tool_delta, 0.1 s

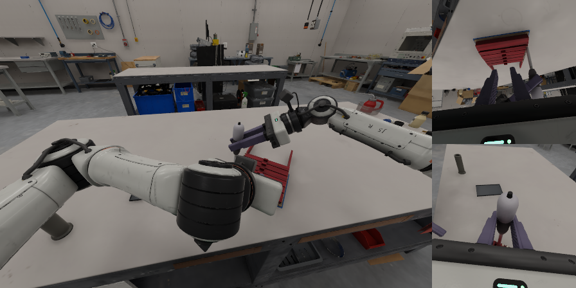R 61 282 403, -83 53 17, 21 0 98, 30. L 98 287 263, 40 62 68, -87 1 50, 30. Base. Camera 457, 0 57 82, 100 0 0

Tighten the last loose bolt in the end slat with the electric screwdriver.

R500504502500499500490 L500500500 B500500500
